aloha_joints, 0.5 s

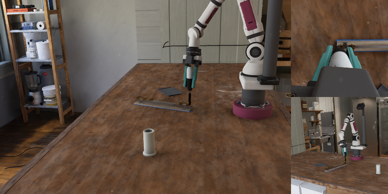R joints 13 11 134 17 40 -114, 289 -2 130, 10 24 -96, 93 -37 0, 30. Camera 206 1356 516, 20 -93 -31, -98 -20 -4
[0.225, 0.196, 2.346, 0.289, 0.702, -1.989, 0.38]

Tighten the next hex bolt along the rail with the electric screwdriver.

[0.225, 0.184, 2.330, 0.251, 0.742, -1.980, 0.00]
